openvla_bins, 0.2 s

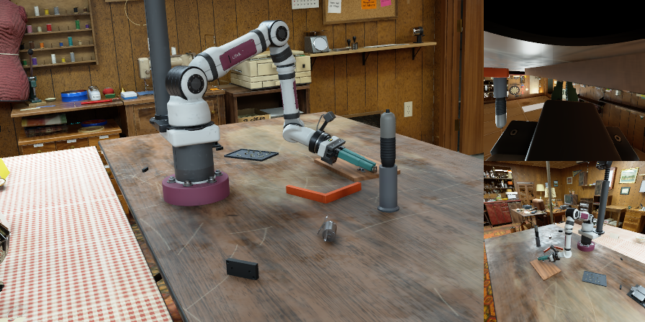R 341 12 1561, 79 41 -45, 58 -28 77, 6. Camera 450, -7 -97 -25

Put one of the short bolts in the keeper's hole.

127 126 128 128 128 128 11
